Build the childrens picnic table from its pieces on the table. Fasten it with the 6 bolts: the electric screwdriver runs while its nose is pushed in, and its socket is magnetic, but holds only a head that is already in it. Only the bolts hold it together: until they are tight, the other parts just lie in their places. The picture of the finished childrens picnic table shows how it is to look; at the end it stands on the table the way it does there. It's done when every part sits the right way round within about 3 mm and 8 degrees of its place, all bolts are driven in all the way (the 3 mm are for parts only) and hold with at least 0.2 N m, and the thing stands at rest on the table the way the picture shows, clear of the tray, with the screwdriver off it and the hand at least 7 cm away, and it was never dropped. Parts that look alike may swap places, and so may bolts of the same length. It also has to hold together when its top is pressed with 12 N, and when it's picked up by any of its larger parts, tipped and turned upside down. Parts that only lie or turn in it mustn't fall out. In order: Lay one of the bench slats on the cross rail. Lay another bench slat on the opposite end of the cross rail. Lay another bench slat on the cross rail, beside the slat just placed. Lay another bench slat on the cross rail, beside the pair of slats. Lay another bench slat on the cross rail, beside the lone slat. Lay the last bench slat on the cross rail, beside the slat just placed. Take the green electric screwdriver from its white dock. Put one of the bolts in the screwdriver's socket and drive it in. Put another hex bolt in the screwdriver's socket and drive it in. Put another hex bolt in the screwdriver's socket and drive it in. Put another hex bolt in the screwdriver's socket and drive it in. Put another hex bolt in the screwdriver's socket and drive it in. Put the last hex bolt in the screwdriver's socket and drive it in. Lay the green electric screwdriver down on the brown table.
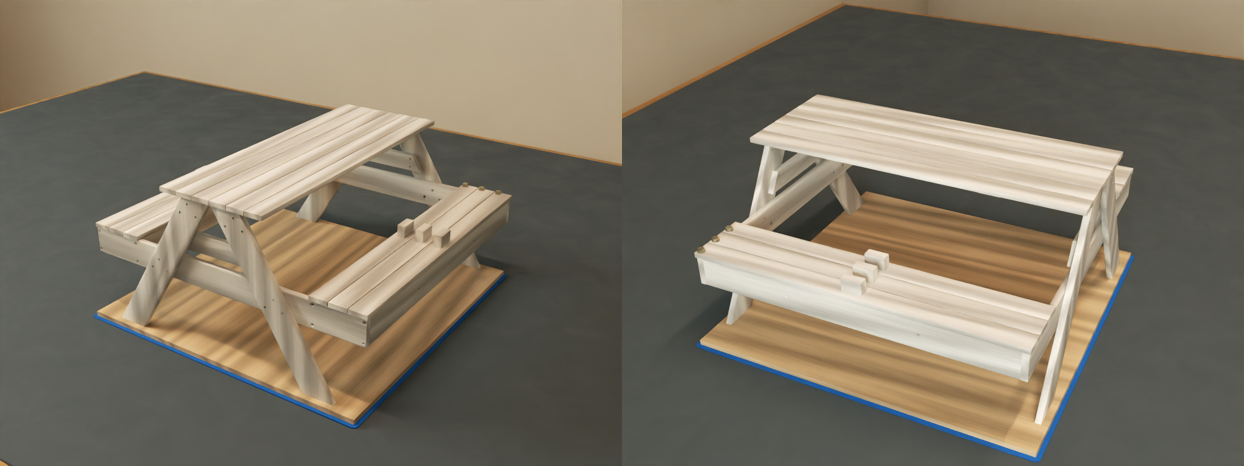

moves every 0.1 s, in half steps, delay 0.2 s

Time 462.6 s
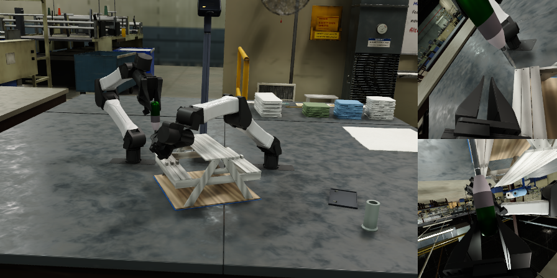C516 R454581631549537421585497552035 L453601614424533557558574534014

R505454487485502489500
R510460480486502493500
R514462477489500494500
R516466476491500494500
R516476480493500493500
R515486483494500493500
R515488485494500493500
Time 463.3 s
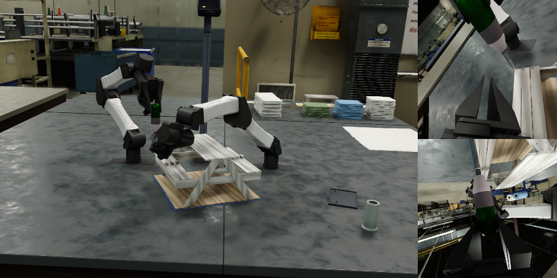C516 R455584629547541422586499551035 L453601614424533557558574534014

R517492484496498493500
R517492484
hold
hold
R511480492
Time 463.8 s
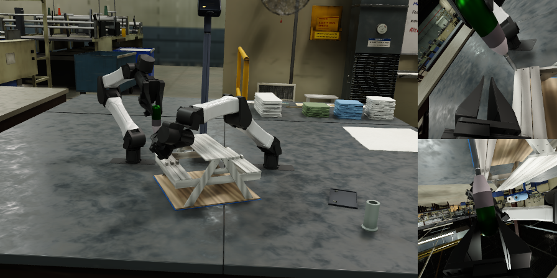C516 R456586628547543423586498552035 L453601614424533557558574534014

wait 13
R511478492492500491500
R508472490490500492500
R506466489489502494500
R503464487487500497500
R501464485
R502464487487500497500
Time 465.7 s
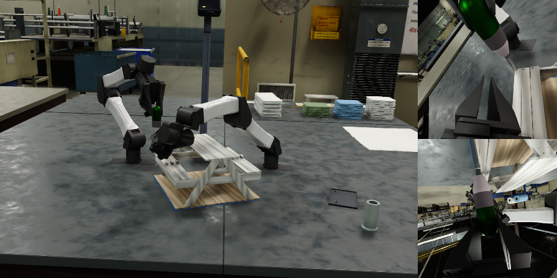C516 R456586628547544423585499552035 L453601614424533557558574534014

R502464487487502495500
R504464491488502492500
R504464491490502490500
hold
R507464493490502490500
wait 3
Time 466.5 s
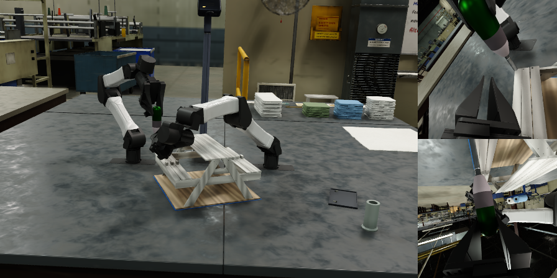C516 R456586628547544423586498552035 L453601614424533557558574534014

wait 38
R506466491
R505478493494502493500
R503492495498500498500
R500510502505500503500
R496530509512500508500
R490548512519500512500
R486564519526500517500
R484576524531500520500
R481582528533500522500
R482584530533500522500
R480582531533500522500
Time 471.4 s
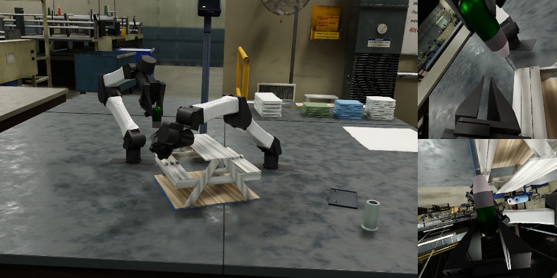C516 R456587627546545424586500551035 L453601614424533557558574534014

hold
R482582532
hold
hold
hold
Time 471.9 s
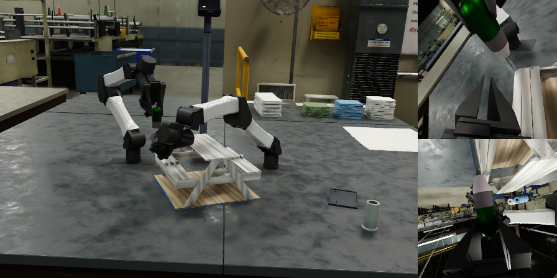C516 R456587627546546424586500551035 L453601614424533557558574534014

hold
hold
R482582530
hold
R480582531533500522500
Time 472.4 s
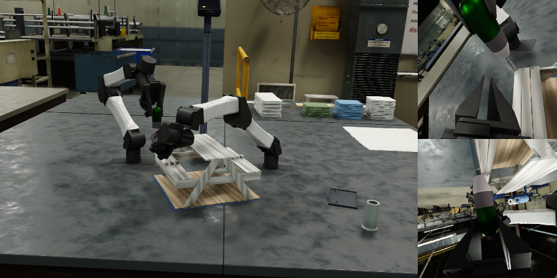C516 R456587627546546424586500551035 L453601614424533557558574534014

hold
R482580532
R482580532533498522500
hold
R482580532
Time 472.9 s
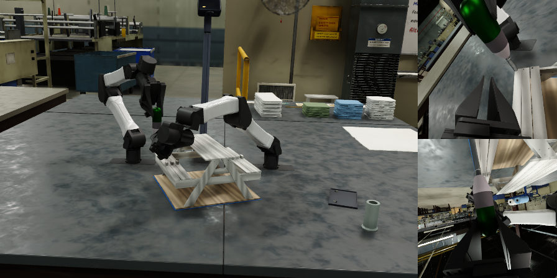C516 R456587627545546424586500551035 L453601614424533557558574534014

hold
hold
hold
hold
hold
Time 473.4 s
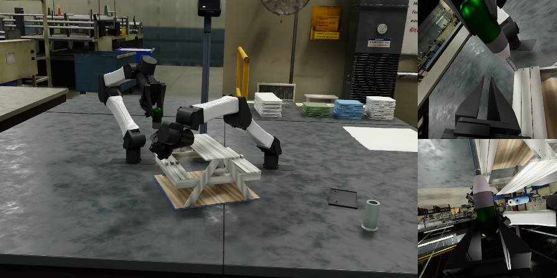C516 R456587627545546424586500551035 L453601614424533557558574534014

R482580532533498522500
hold
hold
R482578532
R485570528528500519500
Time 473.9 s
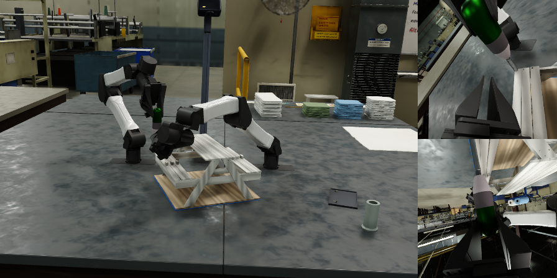C516 R457588627545547424586500551035 L453601614425533557558574534014

R488558523526500515500
R488556521524498516500
R488556523524498516500
R490556522
hold
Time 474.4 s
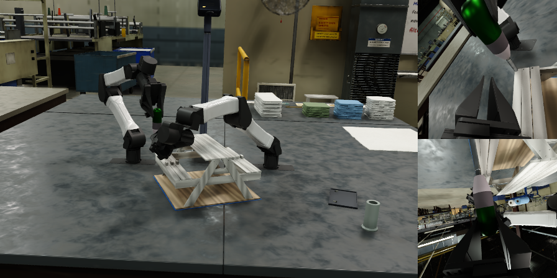C516 R457588627545547424586500551035 L453601614424533557558574534014

hold
hold
R486560523526500515500
R483572528528500519500
R482578532531498522500
R480580531
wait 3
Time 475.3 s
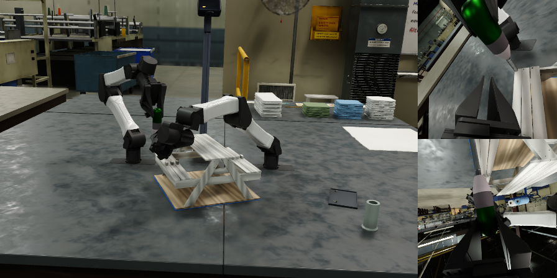C516 R457588627545547424586500551035 L453601614425533557558574534014

hold
R484574530531498520500
R487564525526498515500
R490558520523500514500
R490556522
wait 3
R490556520
R493542514517500511500
R495524507509500506500
R500504502502500502500
R504486497495500497500
R505466493488502490500
R508446490481502486500
R511426485474502481500
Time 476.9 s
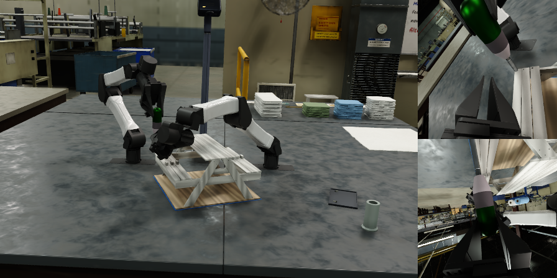C516 R457586627546545424586499551035 L453601614425533557558574534014

R512408481468502476500
R514386477461502471500
R515368474454502466500
R515356472450502463500
R516352470450504463500
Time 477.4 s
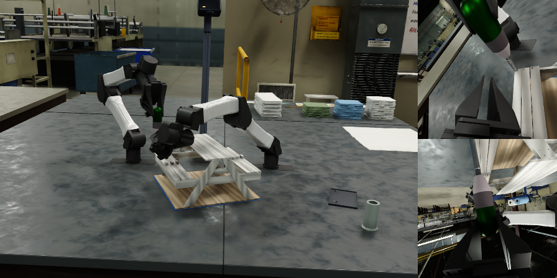C516 R457585628547544423586498551035 L453601614425533557558574534014

R510386480
R503428487476502482500
R500446492
hold
hold
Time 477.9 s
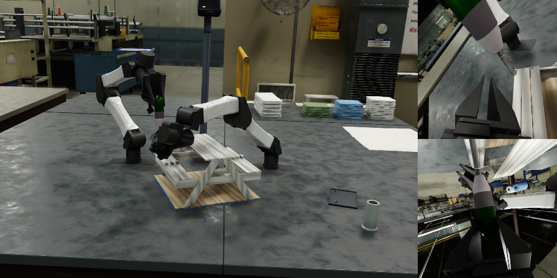C516 R458576625549530418586496551035 L453601614425533557558574534014

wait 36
L504498491500500502500
L514490477495498505500
L529484461486496509500
L549484441480494512500
L569486427472490512500
L580480420466488511500
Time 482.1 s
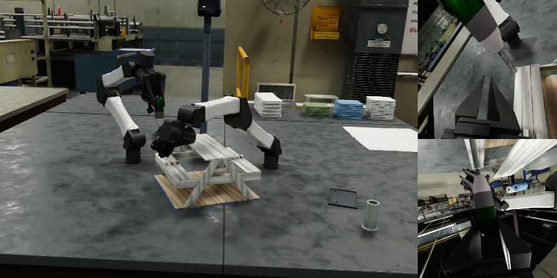C516 R458576625549530418586496551035 L457598610422533554554579530014

L589482425465486507500
L594482430464486505500
L597490435465486501500
L598494441469486496500
L601494447470486494500
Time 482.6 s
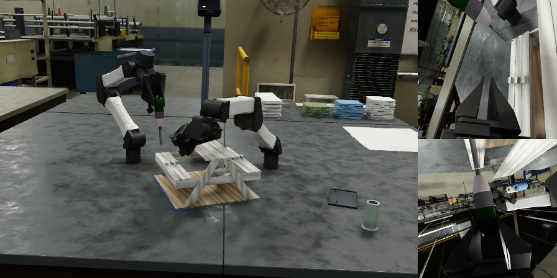C516 R458576625549530418586496551035 L476596590415539535545588513014

L604496450472484492500
L607502454475484487500
L608506457476486484500
L611512463480486482500
L614516466483484479500
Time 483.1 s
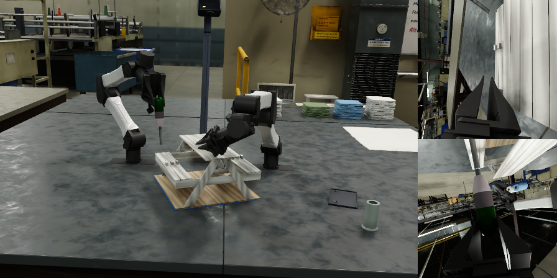C516 R458576625549530418586496551035 L500599576415550515550586500014

L615518474487484476500
L613520483488484474500
L611524492492484473500
L609528496496484472500
L609532494496484472500
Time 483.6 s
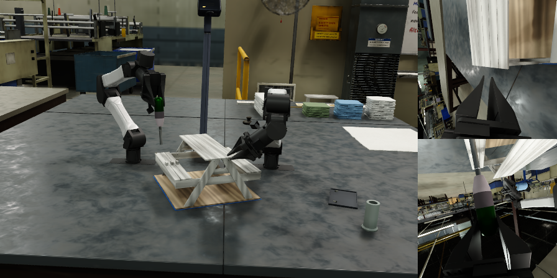C516 R458576625549530418586496551035 L527606568424565499565576499014

L613534495496484470500
L614536499498484470500
L612536499500484471500
L615536503504482471500
L612534508504482471500
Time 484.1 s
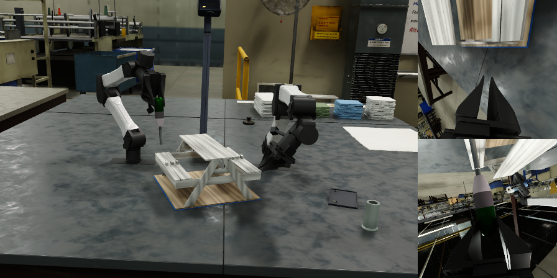C516 R458576625549530418586496551035 L553616567442581491580559510014

L611538514506480470500
L610542516508480470500
L610544518510478469500
L608544521510476471500
L609550525513476473500
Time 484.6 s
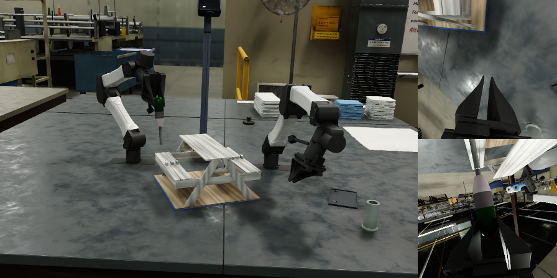C516 R458576625549530418586496551035 L579627569465593489589537528014

L610552528515476474500
L604552530515476474500
L596554529516476478500
L579552529514480481500
L567548527513482485500
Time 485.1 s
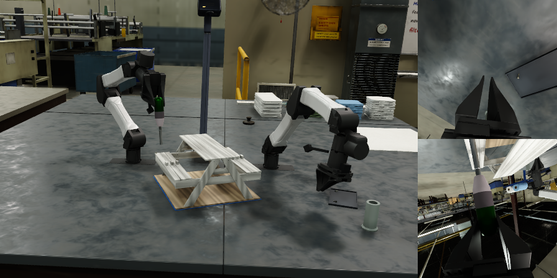C516 R458576625549530418586496551035 L606637575490599494587512548014

L551540522510486488500
L538536517506490491500
L525530513505492493500
hold
hold
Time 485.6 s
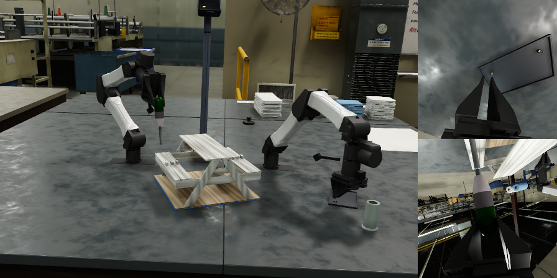C516 R458576625549530418586496551035 L618644579499600499583501556014

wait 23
L505512505
L502512508500498500500
L502512508498498500500
L501506504496498499500
L502496498
